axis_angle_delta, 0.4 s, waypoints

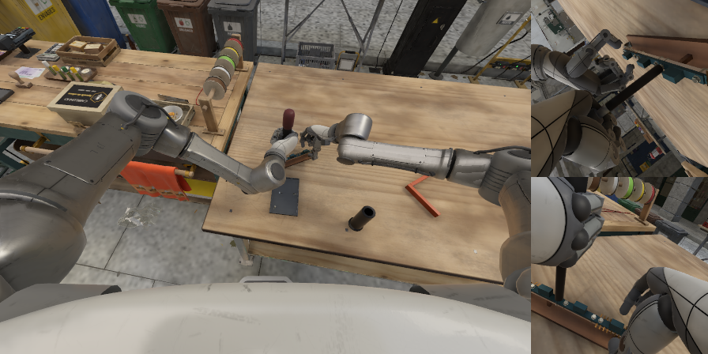R 641 -156 37, -10 24 -97, 92 40 1, 21, tips 15 25 122, 17 77 123, 7 47 80, -11 43 71. L 663 -37 136, 93 36 -9, -35 93 12, 0, tips 24 -69 112, 22 -45 68, 6 -43 69, -11 -41 63. Base. Head 0 58. Camera 125 -2 683, 53 0 -85, 0 -100 0

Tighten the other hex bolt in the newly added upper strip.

right position: 0.0 0.0 0.0; gripper: 2.0; thumb: 0.0 0.0 0.0; index: 0.0 0.0 0.0; middle: 0.0 0.0 0.0; ring: 0.0 0.0 -0.1
left position: 0.0 0.0 -0.2; rotation: 0.42 0.87 -0.27 0.1; thumb: 0.1 -0.2 -0.2; index: 0.0 0.0 -0.2; middle: 0.0 -0.6 -0.2; ring: 0.0 -0.2 -0.4
base: 0.0 0.0 0.0
